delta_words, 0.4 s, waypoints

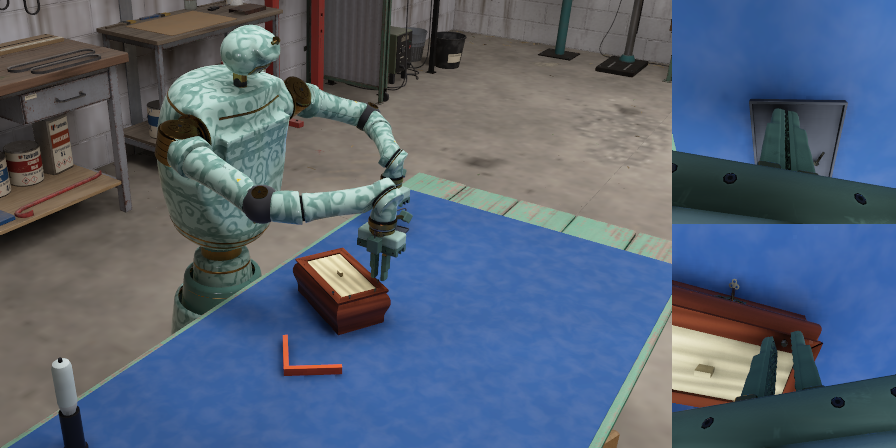R 129 966 1630, -1 100 -1, 83 0 -55, 16. L 189 1064 2118, 0 100 0, 77 0 -64, 2. Base. Camera 1087, 1 45 89, 100 -2 0

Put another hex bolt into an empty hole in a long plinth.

R left 14 up 55 away 32 tipaway 5 tipright 4 open 5 L left 17 up 68 near 35 tipnear 5 ccw 1 tipleft 3 close 2 B500500500
